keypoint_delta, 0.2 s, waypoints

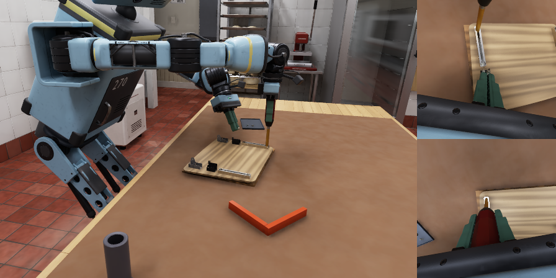R 213 294 1027, 0 100 0, -23 0 -97, 30. L 103 353 1082, 35 83 -44, -67 -11 -73, 2. Base. Camera 426, 1 35 94, 100 -2 0

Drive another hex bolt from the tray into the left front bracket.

R500505500493500471507500529 L488506473510491492507488483 B500500500
